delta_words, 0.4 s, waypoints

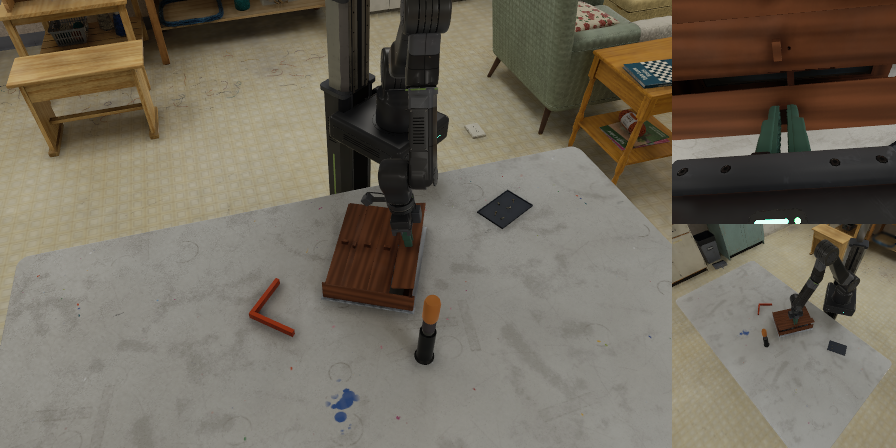R 158 1063 981, 20 98 -4, 21 0 98, 7. Base. Camera 1172, -2 71 70, 100 3 0

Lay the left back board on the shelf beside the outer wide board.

R left 4 down 21 near 1 close 7 B500500500
